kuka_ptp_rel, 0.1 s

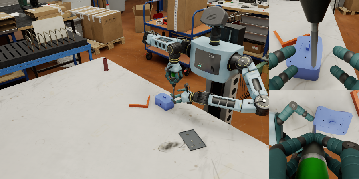R joints 113 31 -92 113 -69 91 -18, 374 -53 204, 1 1 -100, 17 -99 -1, 0, tips 20 -5 126, 19 6 127, -19 13 130, -19 -16 130. L joints 47 52 -71 123 -71 26 -142, 372 -42 105, 5 -95 -30, -100 -5 0, 54, tips 19 35 118, 19 -35 118, -19 -35 118, -19 35 118. Torso joints 580. Base. Camera 1352 833 929, -52 -69 -51, -78 63 -6

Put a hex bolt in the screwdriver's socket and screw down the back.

R: PTP_REL {A1 0.01, A2 0.27, A3 0.03, A4 0.24, A5 0.02, A6 0.03, A7 -0.01}
L: GRIP(54.5)
